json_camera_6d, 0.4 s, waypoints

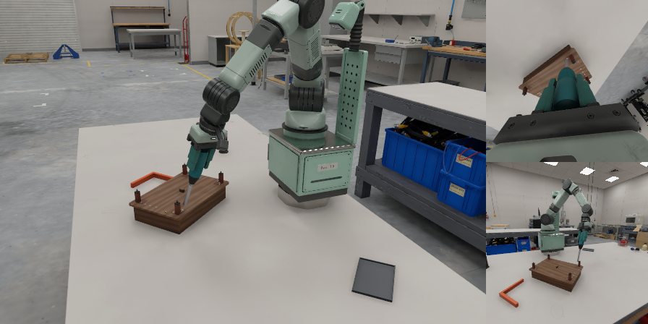R -129 5 1099, -33 78 53, -77 10 -63, 37. Camera 659, 1 -93 -37
{"arm": {"position": [-0.129, 0.005, 1.099], "rotation": [0.544, 0.619, -0.566, -0.771, 0.104, -0.628], "gripper": 0.037}}

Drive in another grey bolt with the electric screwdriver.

{"arm": {"position": [-0.124, 0.007, 1.095], "rotation": [0.532, 0.647, -0.546, -0.767, 0.097, -0.634], "gripper": 0.000}}
